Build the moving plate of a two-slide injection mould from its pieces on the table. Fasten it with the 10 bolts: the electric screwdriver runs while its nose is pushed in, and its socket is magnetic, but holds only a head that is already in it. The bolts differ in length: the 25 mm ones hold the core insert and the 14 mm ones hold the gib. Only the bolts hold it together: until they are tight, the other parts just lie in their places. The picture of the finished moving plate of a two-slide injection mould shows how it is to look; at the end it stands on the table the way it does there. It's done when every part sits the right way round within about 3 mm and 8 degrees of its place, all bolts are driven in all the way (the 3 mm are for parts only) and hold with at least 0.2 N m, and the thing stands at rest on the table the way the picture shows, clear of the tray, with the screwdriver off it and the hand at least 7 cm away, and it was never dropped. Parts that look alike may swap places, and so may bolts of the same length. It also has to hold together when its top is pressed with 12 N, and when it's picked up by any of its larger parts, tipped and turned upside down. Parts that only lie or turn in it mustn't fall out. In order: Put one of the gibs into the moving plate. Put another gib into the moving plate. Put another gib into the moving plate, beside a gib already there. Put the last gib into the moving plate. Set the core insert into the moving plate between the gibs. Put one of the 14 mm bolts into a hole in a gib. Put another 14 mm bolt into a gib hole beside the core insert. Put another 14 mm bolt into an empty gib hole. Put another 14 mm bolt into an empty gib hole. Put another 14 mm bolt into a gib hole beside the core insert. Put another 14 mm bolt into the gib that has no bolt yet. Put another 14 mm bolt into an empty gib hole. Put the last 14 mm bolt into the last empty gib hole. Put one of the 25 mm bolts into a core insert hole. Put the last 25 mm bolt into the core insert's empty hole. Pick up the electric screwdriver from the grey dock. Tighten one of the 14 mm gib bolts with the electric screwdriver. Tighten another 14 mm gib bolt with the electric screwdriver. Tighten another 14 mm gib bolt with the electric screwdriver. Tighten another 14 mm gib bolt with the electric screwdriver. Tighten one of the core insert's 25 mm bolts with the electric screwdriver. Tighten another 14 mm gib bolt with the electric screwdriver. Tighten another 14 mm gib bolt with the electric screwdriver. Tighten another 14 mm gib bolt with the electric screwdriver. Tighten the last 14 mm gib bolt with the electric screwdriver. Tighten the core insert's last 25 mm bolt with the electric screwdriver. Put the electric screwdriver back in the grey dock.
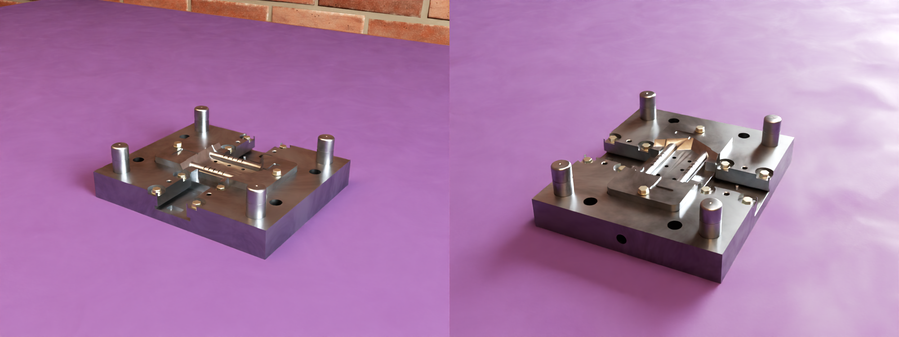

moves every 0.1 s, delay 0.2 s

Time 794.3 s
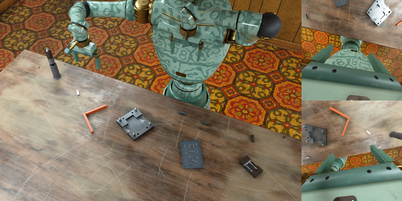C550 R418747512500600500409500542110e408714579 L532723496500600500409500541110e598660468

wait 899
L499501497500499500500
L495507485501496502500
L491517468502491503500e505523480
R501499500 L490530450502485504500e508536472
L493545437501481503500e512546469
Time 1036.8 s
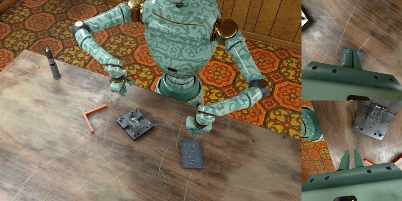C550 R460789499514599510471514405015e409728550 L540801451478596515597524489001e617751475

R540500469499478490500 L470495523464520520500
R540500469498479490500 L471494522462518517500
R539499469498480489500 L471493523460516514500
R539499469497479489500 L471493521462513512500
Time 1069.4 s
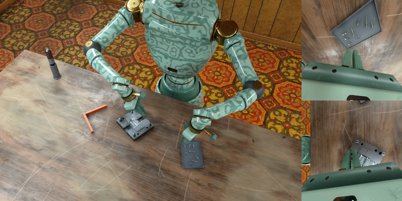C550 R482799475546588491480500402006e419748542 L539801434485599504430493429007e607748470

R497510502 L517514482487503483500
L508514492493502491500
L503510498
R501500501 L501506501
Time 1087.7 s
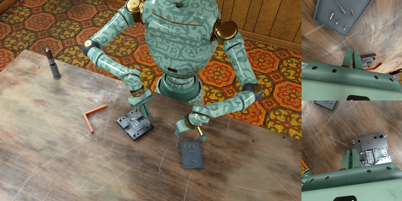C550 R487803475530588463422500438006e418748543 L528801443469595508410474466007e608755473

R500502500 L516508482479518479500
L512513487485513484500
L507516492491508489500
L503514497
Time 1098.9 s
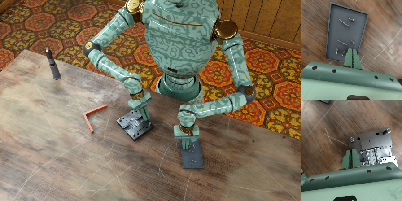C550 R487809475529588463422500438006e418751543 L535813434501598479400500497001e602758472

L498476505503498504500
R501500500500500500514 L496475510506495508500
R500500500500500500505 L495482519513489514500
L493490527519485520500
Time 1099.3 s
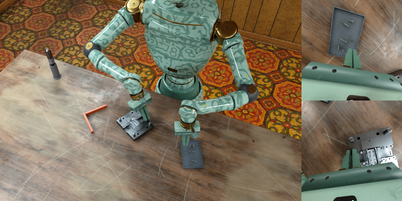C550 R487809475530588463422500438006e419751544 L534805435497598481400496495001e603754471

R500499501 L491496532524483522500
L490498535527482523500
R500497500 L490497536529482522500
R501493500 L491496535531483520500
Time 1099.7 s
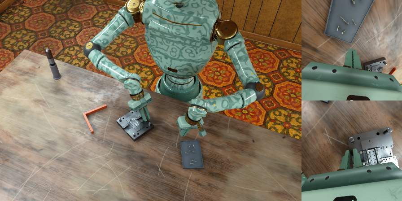C550 R487809475530588463422500438011e419751544 L531802448467594509411472465001e613755475

R502485501 L491495535533485518500
R504478502500499500504 L492495535535486517500
R512473504500496501500 L492494535536488515500e510519518
R523472506501494501500 L492494533535491513500
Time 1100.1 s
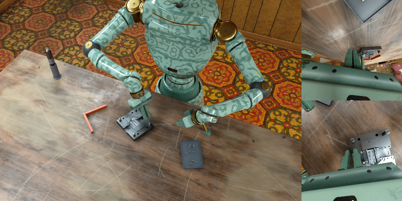C550 R487805475530588463422500438011e418750543 L527801462442574534428473437001e620759480

R534475509502491502500 L491495530530494510500
R541480511502489502500 L489496525524495507500
R543483512502489502500 L486498520514497504500
R540484512502490501500 L485499516506499502500
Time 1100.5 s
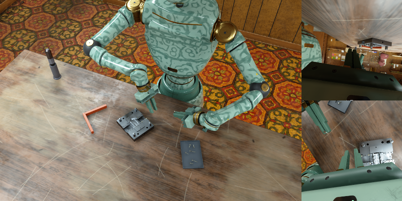C550 R498795478531589468429500430015e421743538 L523799476427543553440495420001e623766486

R530487509501492501500 L488499511
R520492506501494500500 L492500507
R510496503501497500500
hold
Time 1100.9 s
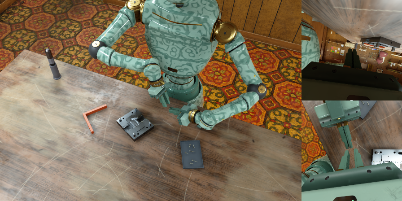C550 R513789482533591474438500421015e430738529 L518799481425536555441501419001e620770488

L500499500
hold
hold
hold
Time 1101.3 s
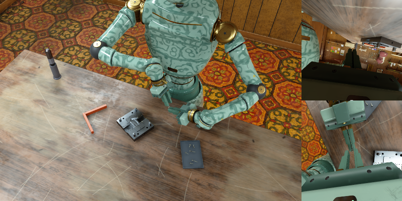C550 R514788482534591475440500420015e432738527 L517799482425536555441500419001e620770488

hold
hold
hold
hold
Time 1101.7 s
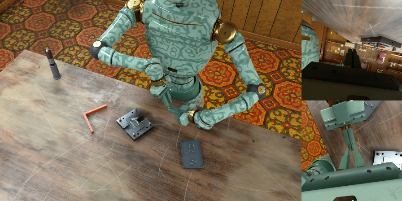C550 R514788482534591475440500420015e432738527 L517799482425536555441500419001e620770488

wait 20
R501501500
R501503499
R502506499
R503509498
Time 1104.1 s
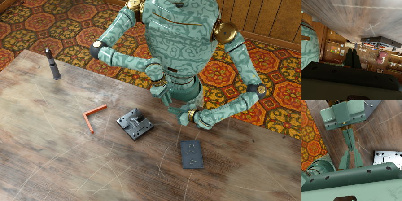C550 R515789482534591475440500420015e432738527 L517799482425536555441500419001e620770488

R504510498
R503508498
R502505499
R501503500
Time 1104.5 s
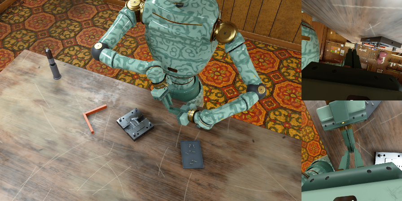C550 R516792481534591475440501420015e433741527 L517799482425536555441500419001e620770488

hold
R500500500
R500500500500500500485
hold
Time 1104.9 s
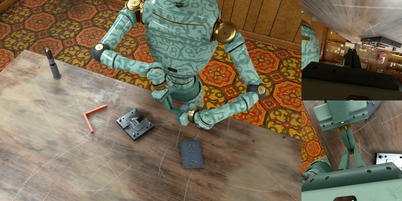C550 R516794481534591475440500420015e434741527 L517799482425536555441500419001e620770488

hold
hold
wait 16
L500500501500500500515
L500500501500500500507
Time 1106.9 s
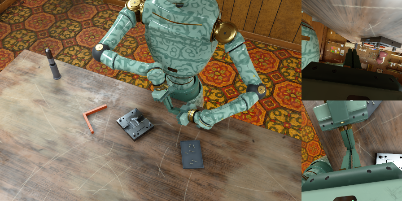C550 R516794481534591475440501420006e434741527 L517799482425536555441500419001e620770488

hold
hold
R500499501 L502499500
R500498501 L504498497
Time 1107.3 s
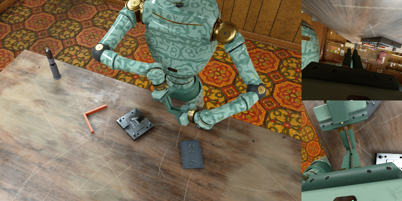C550 R516794481534591475440501420006e434742527 L517799482425536555441500419007e620770488

R499497500500501500500 L508496494499500500500
R496496500500503500500 L513494489496501500500
R489498501500507501500 L515495484489502500500
R475502501501515501500 L515499478478503499500
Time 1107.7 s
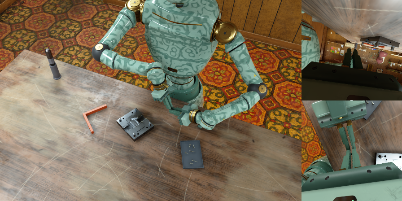C550 R515793481533591475438501421006e433741527 L520797479425537555441499420007e622768487

R463506501502523501500 L513503475469506497500
R454509501501528501500 L512506471463508495500
R451511502500530501500 L511507469460511493500
R451512502500531501500 L512506468459514491500
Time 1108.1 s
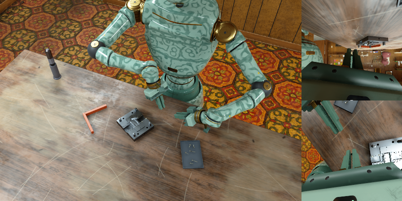C550 R504794481525592469421501439006e428740530 L526798470429556543435474428007e624764486

R455513502499529501500 L512505468460516489500
R467516502499521500500 L513504469462517486500
R480517501499513500500 L513504469465519483500
R490514500 L514503468467521481500
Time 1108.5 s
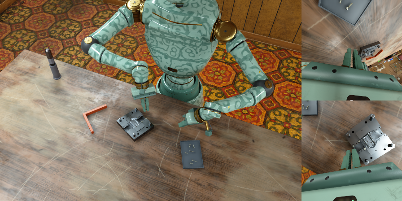C550 R484800482509591460403500477006e419740539 L531800455446583515419453466007e624759483

R497508500500502500500 L514504468469521479500
L513504470471521477500
R501501501 L512506474476519478500
L509512481483514483500
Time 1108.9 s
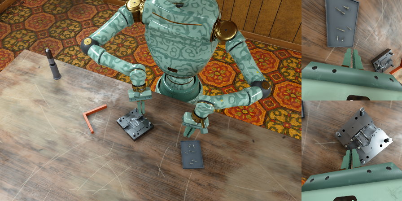C550 R481805482506591460401500485006e417743542 L536801441472595485404473512007e619756478

L506515489490508488500
L502513496496504494500
L501509500
L500506501
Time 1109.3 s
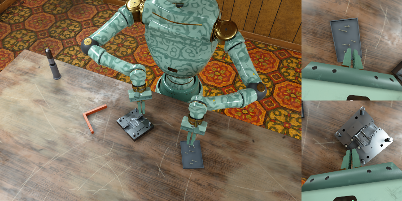C550 R481805482506591460401500485006e417744542 L539806433489594468406500533007e614758476

R500499500
L500501501
hold
hold
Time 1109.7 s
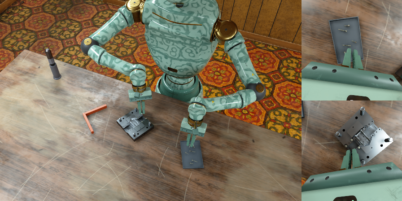C550 R481805482507591460401500485006e417744542 L539807433489594468406500533007e614758477

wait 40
L500501500
R500501501 L500503500499501500500
R500502501 L499506501499502500500
R500504500 L499509501500503501500
R500504500 L500510500500504501500
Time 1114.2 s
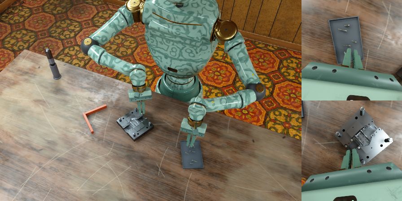C550 R481805482507591460401500485006e417744542 L539808433489594468406500534007e614759477

R500504500 L500508500
R500503500 L500506501
L500504501
R500501501
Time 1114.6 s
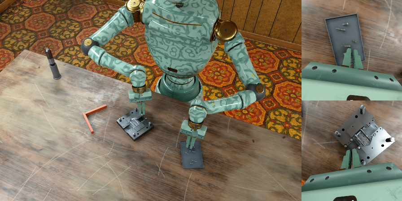C550 R481807482507591460401500485006e418745542 L539812433487594468407500538007e614761478

L500500501
L500500501
R500500500
hold
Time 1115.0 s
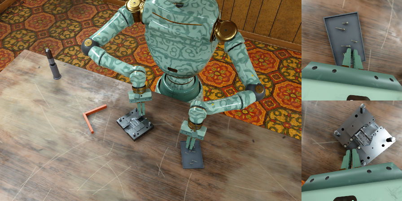C550 R481808482507591460401500485006e418745542 L539813434487594468407500538007e614761478

L500500500500500500493
hold
R500500501
hold
hold
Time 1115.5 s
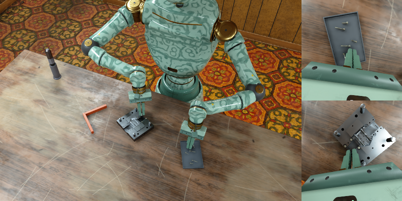C550 R481808482506591460401500485006e418745542 L539813434487594468407500538001e614761478

hold
hold
R500500500
R501501500
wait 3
R500500501499500500500
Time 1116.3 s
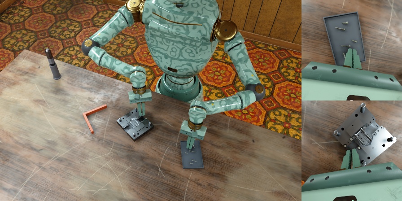C550 R481809482506591460401500485006e418746542 L539813434487594468407500538001e614761478

hold
hold
R500499500
hold
hold
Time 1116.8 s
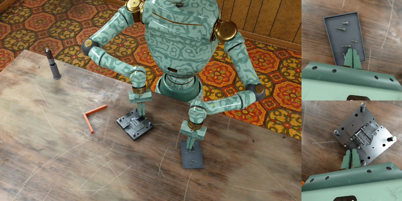C550 R481809482507591459401500485006e418746542 L539813434487594468407500538001e614761478

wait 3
L500499500
R500501500 L500497501
L500492501
R500502501 L500482501
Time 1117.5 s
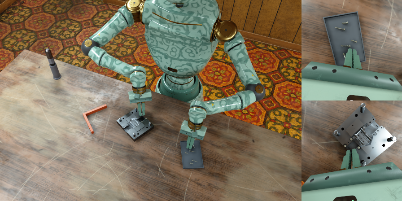C550 R481809482506591459401500485006e418746542 L539813433487594468407500538001e614761478

L499474501502499502500
L495473505507493507500
R500500500500500500514 L490477510513487513500
R500500500500500500505 L484486515521481518500
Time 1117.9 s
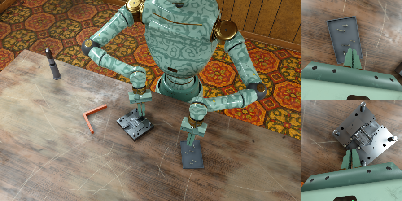C550 R481809482506591459401500485006e418747542 L538805434485594470407497536001e615758477

L480494518528476521500
L479498520533475521500
L479498521535475519500
R500496501 L479497521537476516500e497512504
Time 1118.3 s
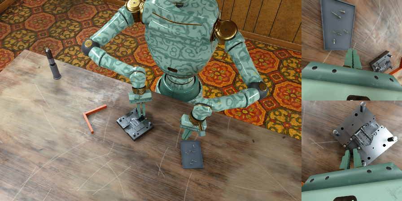C550 R481810482506591459401500485011e418747542 L532801440465594493406465501001e616757477

R500492500 L480496521539477513500
R502484499500499500500 L481495520541479510500
R505475497500496500504 L480494520542481507500
R513472491500489500500 L481494520541485504500
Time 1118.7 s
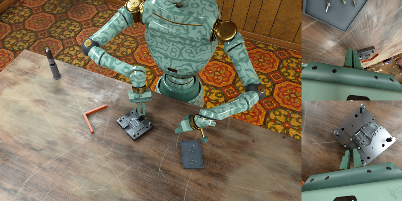C550 R481807482507591459401500485011e417746542 L524801450443578525424461448001e614761478

R522474485501480499500 L481495519537488503500
R531478480500472499500 L481496517525493501500
R536481477498468498500 L481498516514497500500
R538482475496467497500 L484498513505499500500
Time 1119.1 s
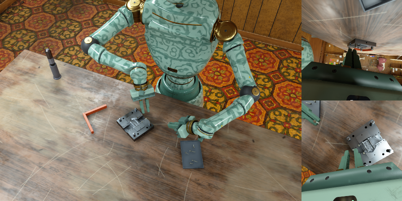C550 R487797477516591462407501465015e419740538 L516799459431553549440495420001e609764478

R535483476496469497500 L490499508
R527487483496477498500 L495499504
R517492490497486498500
R508496495498493499500
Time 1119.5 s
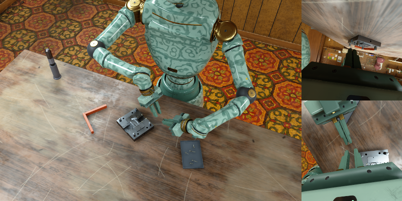C550 R502789466534589469432501427015e428739530 L510799463430549552441501419001e605766478

R503498498499497500500
R502499499499498500500
hold
L500500501
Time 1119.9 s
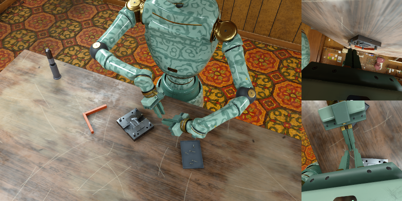C550 R506788464538588471439500420015e431740528 L509799463430549552441500419001e605766478

hold
hold
hold
hold
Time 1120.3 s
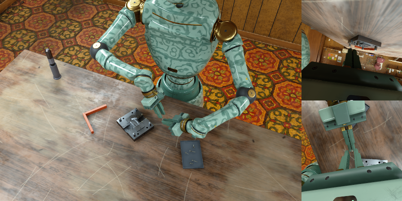C550 R506788464539588471440500420015e431740528 L509799463430549552441500419001e605767478

hold
hold
hold
hold
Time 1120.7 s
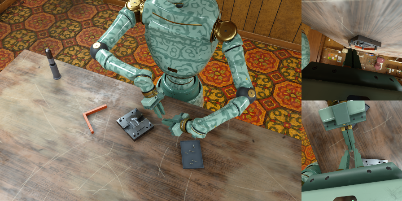C550 R506788464539588471440500420015e431740528 L509799463430549552441500419001e605767478

hold
hold
hold
hold
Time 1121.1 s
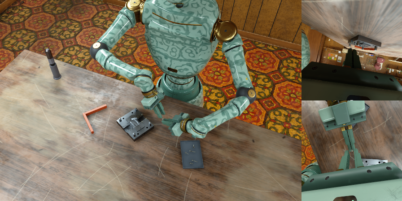C550 R506788464539588471440500420015e431740528 L509799463430549552441500419001e605767478

hold
hold
hold
hold
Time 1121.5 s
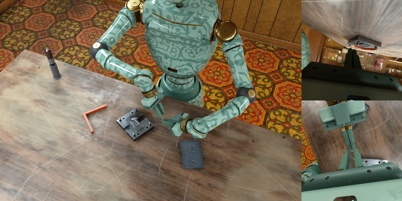C550 R506788464539588471440500420015e431740528 L509799463430549552441500419001e605767478

hold
hold
hold
hold
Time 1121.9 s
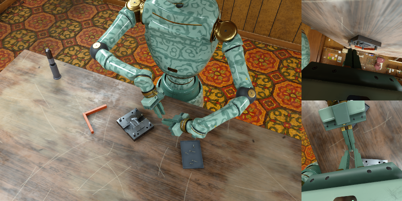C550 R506788464539588471440500420015e431740528 L509799463430549552441500419001e605767478

hold
hold
hold
hold
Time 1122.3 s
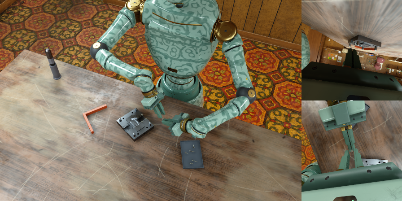C550 R506788464539588471440500420015e431740528 L509799463430549552441500419001e605767478

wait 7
R501501501
R502503500
R503506499
R504509498
R504510498
